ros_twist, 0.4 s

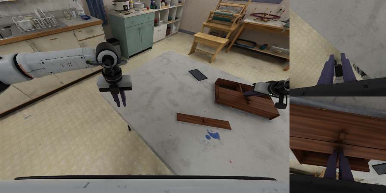R 566 -674 82, 53 -23 -82, 40 92 0, 7. L 440 121 148, 0 1 -100, 9 -100 -1, 19. Base. Head 0 50. Camera 147 0 555, 64 0 -77, 0 -100 0

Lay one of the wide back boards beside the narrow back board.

right_twist: {linear: {x: -0.002, y: 0.001, z: -0.007}, angular: {x: 0.00, y: 0.00, z: 0.00}}
right_gripper: {position: 0.000}
left_twist: {linear: {x: 0.000, y: 0.000, z: 0.000}, angular: {x: 0.00, y: 0.00, z: 0.00}}
left_gripper: {position: 0.019}
cmd_vel: {linear: {x: 0.000, y: 0.000}, angular: {z: 0.000}}
head: {pan: 0.00, tilt: 0.00}
